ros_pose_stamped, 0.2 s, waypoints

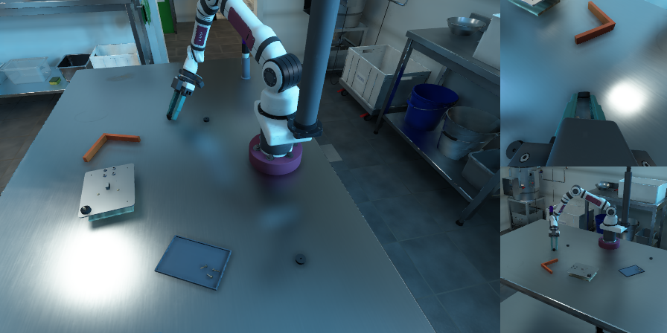R 328 -295 19, 50 37 -79, 58 -81 -1, 22. Camera 218 646 588, -15 -72 -68, -98 20 0
pose: {position: {x: 0.3279, y: -0.2954, z: 0.0188}, orientation: {x: -0.901, y: -0.287, z: -0.309, w: 0.105}}
gripper: {position: 0.0221}

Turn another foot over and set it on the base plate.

pose: {position: {x: 0.3346, y: -0.2877, z: 0.0294}, orientation: {x: -0.911, y: -0.244, z: -0.307, w: 0.127}}
gripper: {position: 0.0152}
